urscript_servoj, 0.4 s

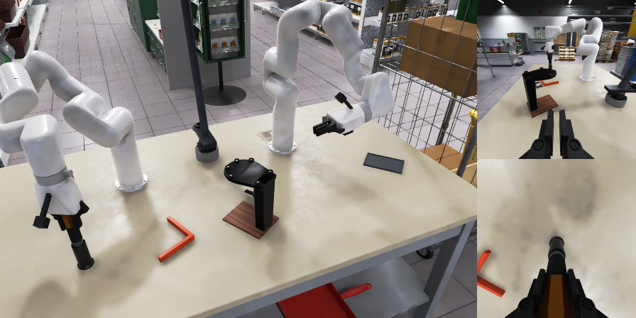R joints -119 52 106 132 -51 75 40, 421 -513 174, 1 0 -100, -45 -89 0, 30. L joints 84 -1 -125 139 50 106 31, 354 319 242, -1 -98 -18, -100 0 0, 8. Camera 1282 -328 856, -78 29 -55, 36 93 -3
servoj([-2.0790, 0.9004, 1.8434, 2.3006, -0.8959, 1.3055, 0.6962]) # right
rq_move(169) # right
servoj([1.4683, -0.0178, -2.1776, 2.4223, 0.8797, 1.8453, 0.5490]) # left
rq_move(232) # left

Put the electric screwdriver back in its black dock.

servoj([-2.0713, 0.8987, 1.8336, 2.2966, -0.8931, 1.3066, 0.6936]) # right
rq_move(99) # right
rq_move(229) # left
